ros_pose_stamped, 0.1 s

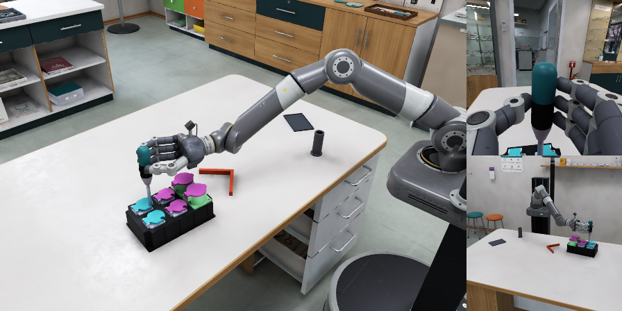R 670 673 242, 30 95 0, 95 -30 0, 29, tips 0 -29 176, 30 24 178, 0 24 178, -30 24 178. Base. Camera -129 1197 915, 55 -61 -57, -74 -67 1
pose: {position: {x: 0.6700, y: 0.6731, z: 0.2417}, orientation: {x: -0.572, y: -0.417, z: -0.570, w: 0.417}}
gripper: {position: 0.0294}
thumb: {thumb_x: 0.0000, thumb_y: -0.0289, thumb_z: 0.1758}
index: {index_x: 0.0303, index_y: 0.0238, index_z: 0.1777}
middle: {middle_x: 0.0000, middle_y: 0.0238, middle_z: 0.1781}
ring: {ring_x: -0.0303, ring_y: 0.0238, ring_z: 0.1781}
base: {forward: 0.0000, left: 0.0000, turn_left: 0.000}

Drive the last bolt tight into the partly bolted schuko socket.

pose: {position: {x: 0.6701, y: 0.6712, z: 0.2409}, orientation: {x: -0.572, y: -0.417, z: -0.570, w: 0.417}}
gripper: {position: 0.0146}
thumb: {thumb_x: 0.0000, thumb_y: -0.0039, thumb_z: 0.1667}
index: {index_x: 0.0303, index_y: 0.0100, index_z: 0.1728}
middle: {middle_x: 0.0000, middle_y: 0.0095, middle_z: 0.1735}
ring: {ring_x: -0.0303, ring_y: 0.0095, ring_z: 0.1734}
